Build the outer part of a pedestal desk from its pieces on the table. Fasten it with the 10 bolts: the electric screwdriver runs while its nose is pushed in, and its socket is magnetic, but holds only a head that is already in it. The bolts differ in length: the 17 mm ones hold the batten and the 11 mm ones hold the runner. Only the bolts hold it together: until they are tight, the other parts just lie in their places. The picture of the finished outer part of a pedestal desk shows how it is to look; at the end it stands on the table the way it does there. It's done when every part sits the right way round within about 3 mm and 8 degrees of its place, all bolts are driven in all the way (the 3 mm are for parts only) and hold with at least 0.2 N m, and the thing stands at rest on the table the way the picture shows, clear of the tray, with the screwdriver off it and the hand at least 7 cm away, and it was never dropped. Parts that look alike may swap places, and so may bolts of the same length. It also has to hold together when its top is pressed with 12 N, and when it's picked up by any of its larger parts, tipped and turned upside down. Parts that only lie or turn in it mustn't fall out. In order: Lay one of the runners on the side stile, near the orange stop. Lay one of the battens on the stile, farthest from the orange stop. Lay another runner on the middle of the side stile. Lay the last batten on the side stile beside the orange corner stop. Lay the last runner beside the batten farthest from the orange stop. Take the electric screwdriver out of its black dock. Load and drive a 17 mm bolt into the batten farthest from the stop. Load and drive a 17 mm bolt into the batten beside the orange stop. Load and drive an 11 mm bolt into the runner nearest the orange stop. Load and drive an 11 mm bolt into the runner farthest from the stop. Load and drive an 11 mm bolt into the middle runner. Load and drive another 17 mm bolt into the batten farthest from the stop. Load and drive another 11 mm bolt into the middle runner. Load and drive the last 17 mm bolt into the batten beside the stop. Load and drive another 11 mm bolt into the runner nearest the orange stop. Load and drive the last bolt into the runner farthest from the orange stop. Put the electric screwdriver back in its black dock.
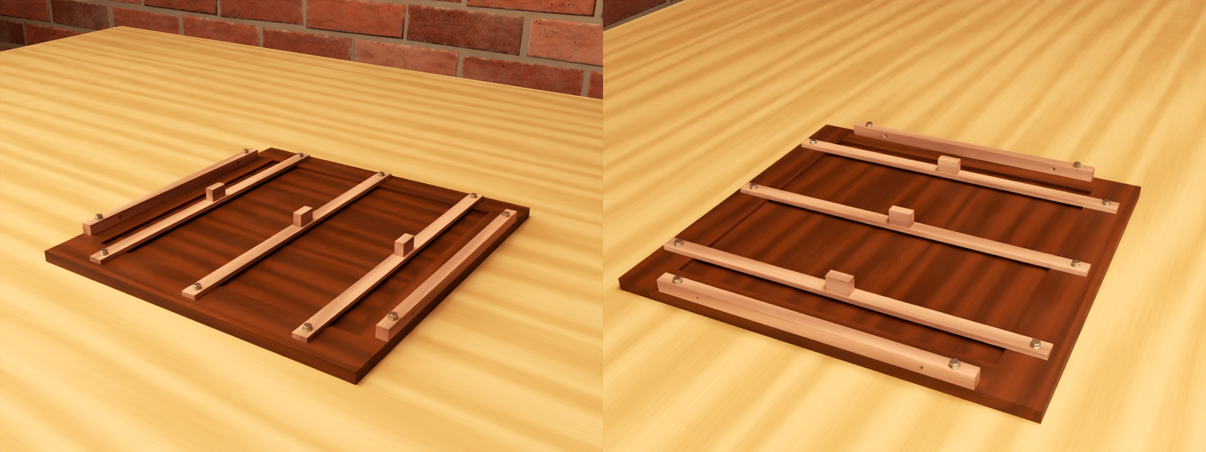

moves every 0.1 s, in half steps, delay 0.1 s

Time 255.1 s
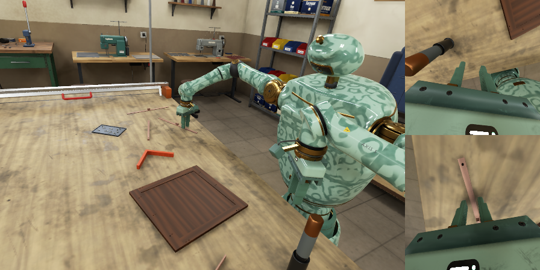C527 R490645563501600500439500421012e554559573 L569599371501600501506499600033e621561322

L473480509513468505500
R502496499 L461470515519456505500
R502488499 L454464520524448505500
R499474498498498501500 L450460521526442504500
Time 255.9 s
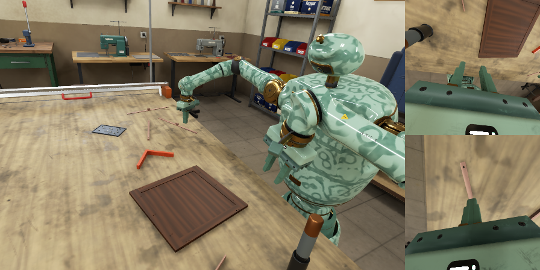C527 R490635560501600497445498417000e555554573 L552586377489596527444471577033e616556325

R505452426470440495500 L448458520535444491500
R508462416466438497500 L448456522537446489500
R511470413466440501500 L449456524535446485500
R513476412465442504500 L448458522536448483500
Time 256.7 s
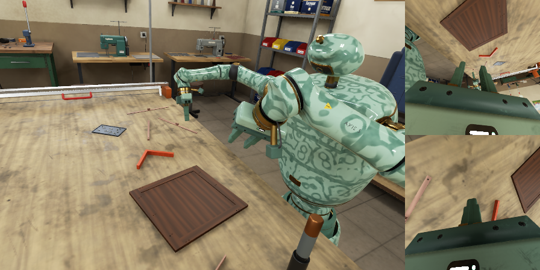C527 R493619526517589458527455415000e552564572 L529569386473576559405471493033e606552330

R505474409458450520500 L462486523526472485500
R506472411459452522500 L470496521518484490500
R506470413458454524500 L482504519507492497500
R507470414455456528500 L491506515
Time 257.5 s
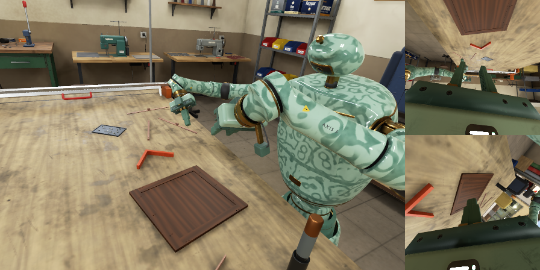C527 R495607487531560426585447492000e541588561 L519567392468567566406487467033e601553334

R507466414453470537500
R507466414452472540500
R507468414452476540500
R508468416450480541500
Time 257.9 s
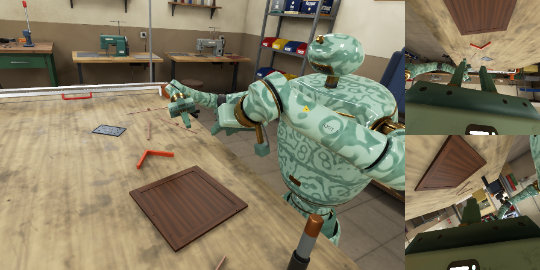C527 R496600468535541416593478528000e536602548 L519567392468567566406487467033e601553334

R507470419450484541500
R505470420451488543500
R505468420449490543500
R506468421449492543500
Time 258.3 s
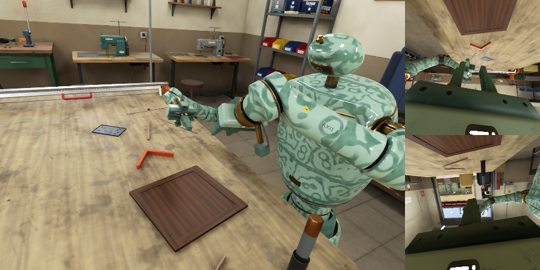C527 R497593449538519409589521541000e534614531 L519567392468567566406487467033e601553334

R505470420449496543500
R504470418450500545500
R506468417448506546500
R509468418447508544500
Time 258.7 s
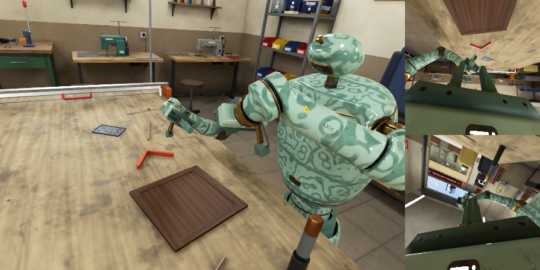C527 R498586431539496408573562528000e535623508 L519567392468567566406487467033e601553334

R508468421449512543500
R507466423451514543500
R507466423453518542500
R505468426454520539500
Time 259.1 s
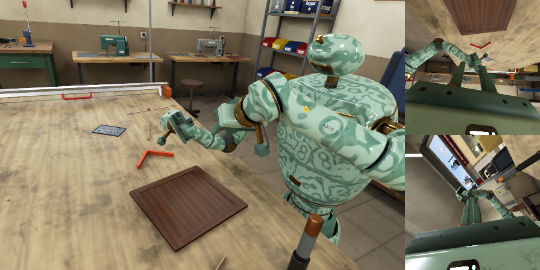C527 R499579414538473411548588494000e541625485 L519567392468567566406487467033e601553334

R504472433458520535500
R505478441465520530500
R505480455471518523500e516484461
R503484466477514518500e506490482
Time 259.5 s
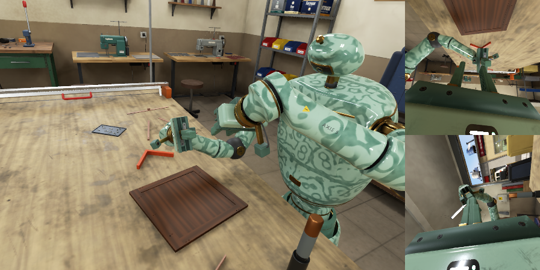C527 R501573399535455418520589460000e547620467 L519567392468567566406487467033e601553334

R502490480486510513500
R501494487492508506500e500496496
R499496494
hold
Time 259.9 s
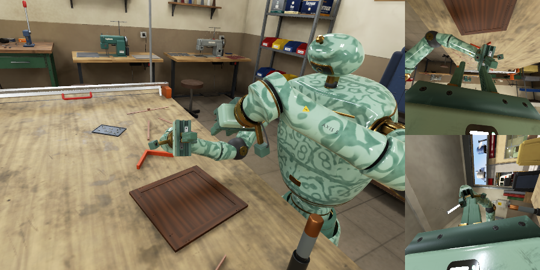C527 R501570394533448421508585447000e548619464 L519567392468567566406487467033e601553334

R501500502500500500500
hold
hold
hold
hold
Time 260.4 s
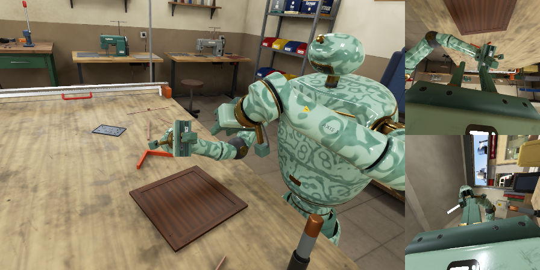C527 R501570394533448421507585447000e548618464 L519567392468567566406487467033e601552334

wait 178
R501500502502500499500 L502500499500502500500
R499502509507496497500 L505504496495508504500
R499506518515492494500 L509508492488516512500
R499512533527488486500 L517514484477528523500
R497518549541484478500 L525520476469540529500
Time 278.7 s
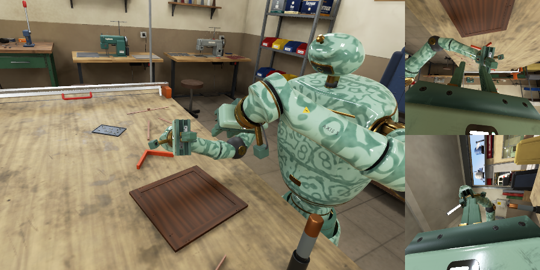C527 R501571395534452419511587453000e546619467 L520568391469569565405482474033e601553333

R495520561550484474500 L526524474465546530500
R496524567555484470534 L525524476464550528500
R497526571558486467500 L527526476466552527500
R496526571558490467500 L526528474465554526500
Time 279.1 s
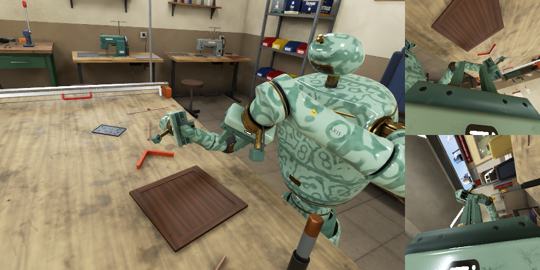C527 R499576407537476410532594488015e539622484 L525573386473578557410459513033e603555332

R493528570558496467500 L523528473466554523500
R490532574558500467500 L524528475468556522500
R490532574558502469500 L523526477469558520500
R492528573558506469500 L522526475468558518500
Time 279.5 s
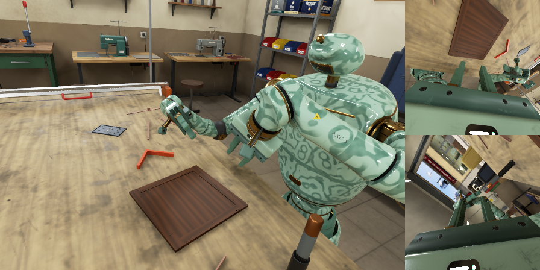C527 R498583422537507407555578528034e531617506 L530579380479586546434453558033e604558330

R491526571558512469500 L524528475469560515500
R491526571558516469500 L526526474471560514500
R490528574557520469500 L526526474472562512500
R491528576555524472500 L527526476473562509500
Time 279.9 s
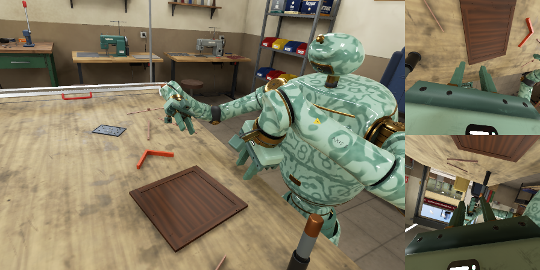C527 R495590438535538414574544550034e526605525 L535585375485593534474464589033e605561329

R490528578556528474500 L527526476475562508500
R490524578555530477500 L528526473476564506500e505522496
R492522577554534479500 L528524473476564504500
R492524579553538482500 L526522474477564501500
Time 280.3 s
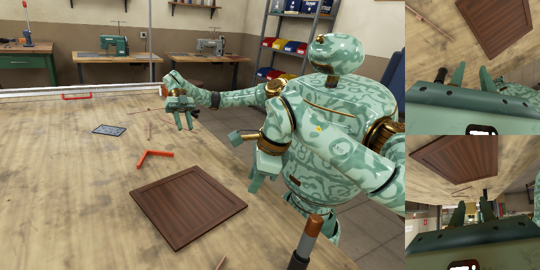C527 R493596455529564429590507543034e525592539 L541591369492597521522481596033e606565328

R490524585550540485500 L527520476478564499500
R488524585549542488500 L527522476481560497500
R489526581548544490500 L523520477485550495500e510502493
R489526576549548492500 L518516481488540497500
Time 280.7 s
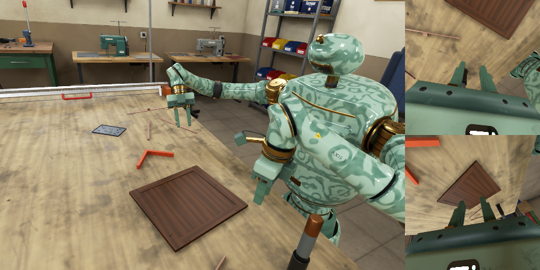C527 R491602473519585451598485512034e528581548 L546596364498600507564496577033e607568328

R487524577546550496500 L512508488490528498500e507490497
R486520580544550501500 L506504493495516498500
R486518580544552505500
R484518581540550507500 L502502499500502500500
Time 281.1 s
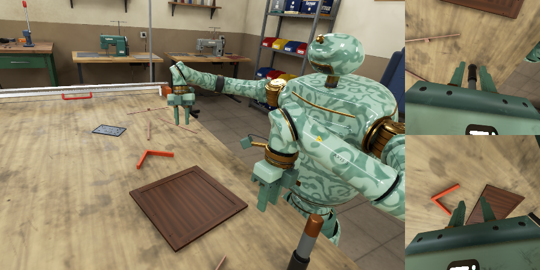C527 R488607491509597478594485470034e531575553 L549598361501600500580499560033e609567327

R484520581529536507500
R488522583519524505500 L501498502
R490524589510512502500
R491524591
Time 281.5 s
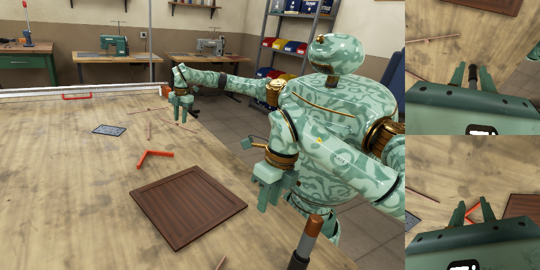C527 R484612509501600499581499442034e535573558 L549599361501600500581499559033e609567327

R489522592
R485520593
R486522595
R488524594
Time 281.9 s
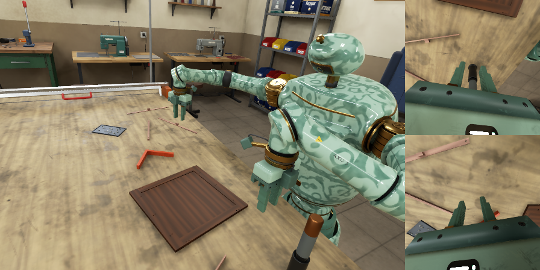C527 R482617529501600500581499441034e543571566 L549599361501600500580499559033e609567327

R491524595
R493524596501500502500
R493524596
R492526593
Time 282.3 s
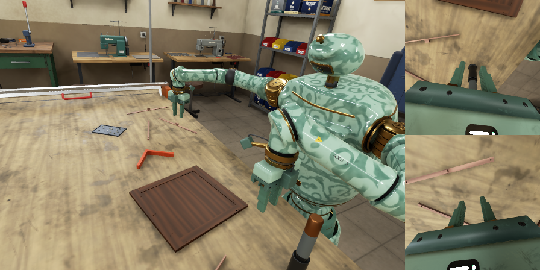C527 R479623550501600500581499441034e549569570 L549599361501600500580499559033e609567327

R491528582
R491530567
R494532546
R495532528
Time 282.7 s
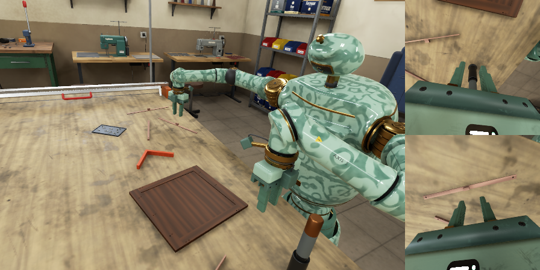C527 R477629568500600500581500441034e550569571 L549599361501600500580499559033e609567327

R499524513
R501516502
hold
hold
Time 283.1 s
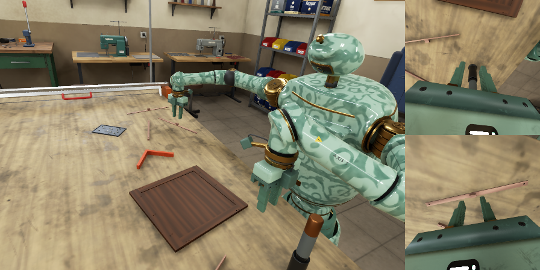C527 R476635572500600500581500441034e549570570 L549599361501600500580499559033e609567327

hold
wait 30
R501500502
R501506502
R502516504
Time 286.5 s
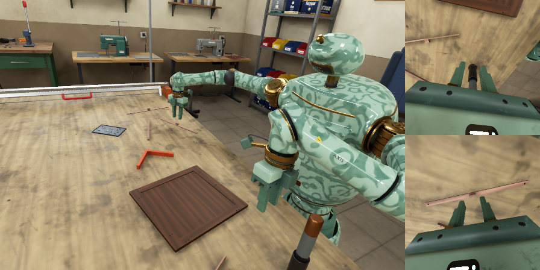C527 R476635572500600500581500441034e549570570 L549599361501600500580499559033e609567327

R503526501
R502534499
R503534501
R501528502
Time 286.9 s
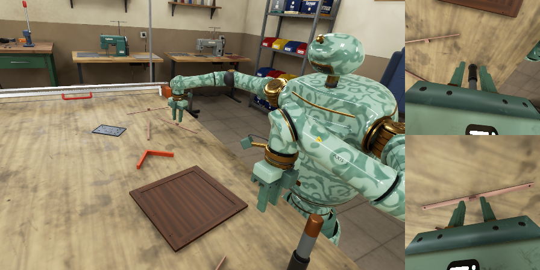C527 R476641572500600500581500441034e548571570 L549599361501600500580499559033e609567327

R500518500
R500510500
R502504499
hold
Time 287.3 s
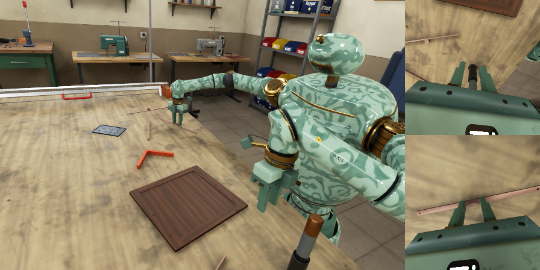C527 R476645572500600500581500441034e547573569 L549599361501600500580499559033e609567327

hold
R500498500
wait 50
R500498500500500500466
L502496499501496502500
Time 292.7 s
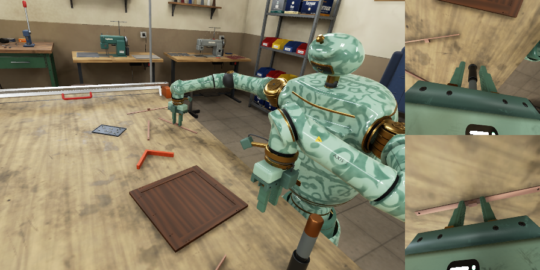C527 R476646572500600500581500441034e547573569 L549599361501600500580499559033e609567327

L504490498505488507500
L504478500510476513500
L507466501516464522500
R503492501 L508458503522456526500
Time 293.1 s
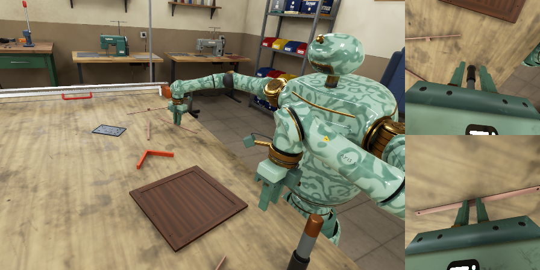C527 R476645572500600500581500441017e547573569 L549596361496600504574500567033e612567325

R503480501 L508456503528452525500
R499460494498500501500 L505454502532452523500
R498440481496500500500 L504452500534452523500
R501432461491498499500 L507454501536454519500
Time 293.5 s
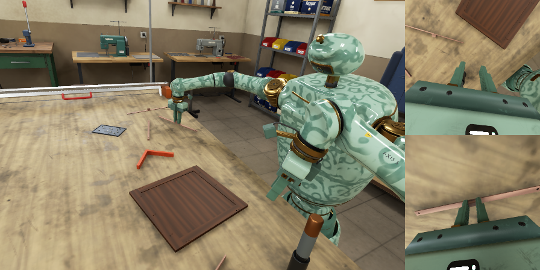C527 R476641572500600499581500441017e548572570 L551587361474595517546497589033e623567321

R502434438487496499500 L510452502538456519500
R501444419486494497500 L510454502540458518500
R500454409483494496500 L510458502541462515500
R502460402484496498500 L507464501535470511500
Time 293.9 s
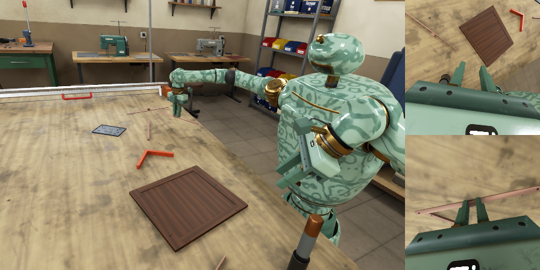C527 R476627559500600492582495443017e549569570 L552577361453583530516475596033e635568319

R503462401484496498500 L504470500528476510500
R506466402484494498500 L504478500522484506500
R504466403482494499500 L504486500514492503500
R503466405482496499500 L502492499507496501500
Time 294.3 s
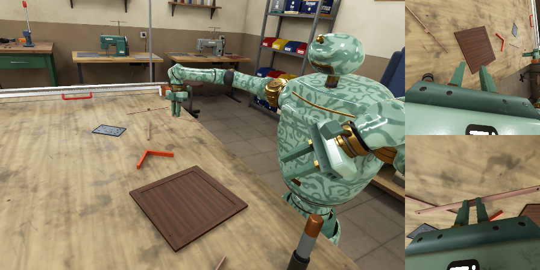C527 R477619538502598480584488447017e546570568 L553570361441572537500455589033e644569318

R505466409482496499500
R505466409482494499500
R504466407483494501500e474504479
R507468404485496500500
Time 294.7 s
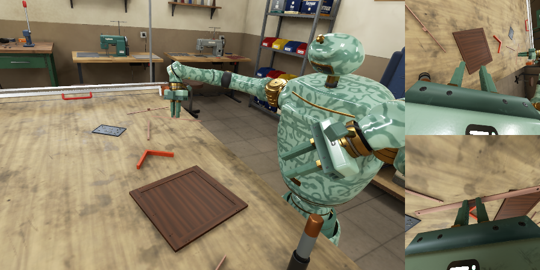C527 R478612518504595468586481452017e541573564 L554569361440570538499452588033e644569318

R511470402485496500500
R516470404483496501500
R523468406483496501500
R529466409483496501500
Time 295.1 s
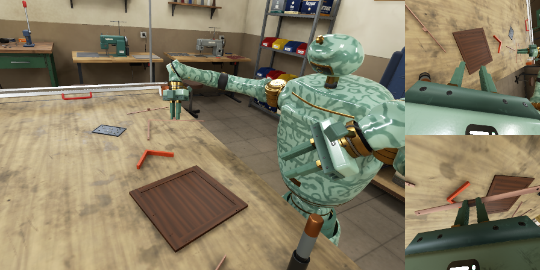C527 R480605496505590458587476458017e535574559 L554569361440570538499452588033e644569318

R532466411483496501500
R532466411483496501500
R535468409483494501500
R540470411483496501500
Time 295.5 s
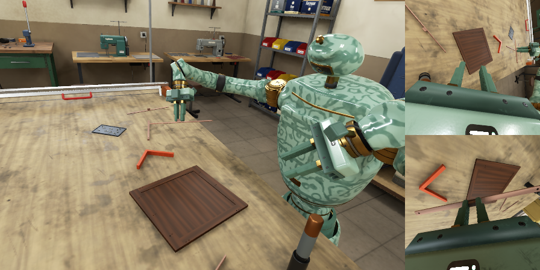C527 R487598476505585447589471463017e531575554 L554569361440570538499452588033e644569318

R546472413483496501500
R546472413483496501500
R546474413483496501500
R544474414483496501500
